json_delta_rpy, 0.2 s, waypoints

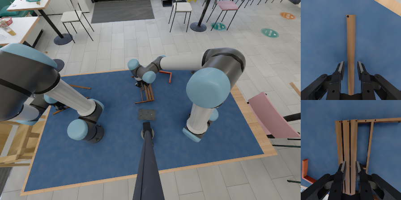R 393 -24 92, 1 -22 -97, -5 97 -22, 24. L 319 693 40, 0 0 -100, 91 41 0, 32. Camera -99 -8 843, 43 -6 -90, -13 -99 0

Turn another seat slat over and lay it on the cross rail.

{"right": {"position": {"x": 0.0, "y": -0.1, "z": 0.0}, "rotation": {"roll": -0.1, "pitch": 0.0, "yaw": 0.0}}, "left": {"position": {"x": 0.6, "y": -0.2, "z": -9.3}}}
